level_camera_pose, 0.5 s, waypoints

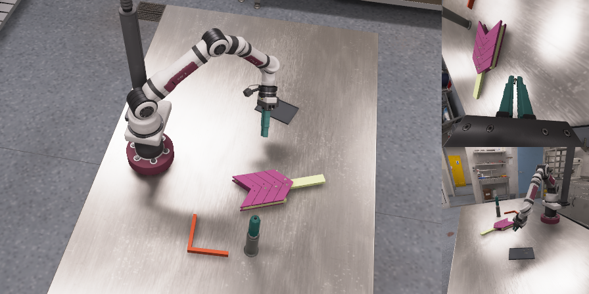R 174 1447 1145, -4 79 -61, -35 56 75, 6. Camera 1514, 1 80 60, 100 -1 0
R544862536496579439465556575006

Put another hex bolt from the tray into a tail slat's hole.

R538861509488560421423544546000
